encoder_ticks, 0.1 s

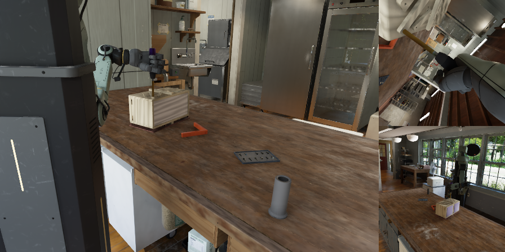R joints -2 18 111 -86 -93 -37, 504 -238 314, -57 -82 -8, 82 -57 -4, 0, tips 44 76 123, 27 49 79, 7 48 79, -13 44 72. Torso joints 593. Base. Camera -622 -312 425, 95 -3 -32, -3 -100 2
2024,2253,3307,1075,990,1624,0,44,76,123,27,49,79,7,48,79,-13,44,72,593,0,0,2048

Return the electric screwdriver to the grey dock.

2024,2248,3298,1068,995,1623,0,43,78,122,27,55,71,7,54,69,-14,53,66,593,0,0,2048
